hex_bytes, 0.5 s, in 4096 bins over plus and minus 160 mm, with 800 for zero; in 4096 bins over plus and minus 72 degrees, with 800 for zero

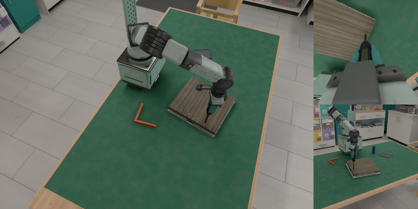R 276 903 594, -3 100 0, -5 0 -100, 34. Camera 1108, 0 83 56, 100 0 0

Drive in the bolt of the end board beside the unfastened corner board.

804800829800800800BD6
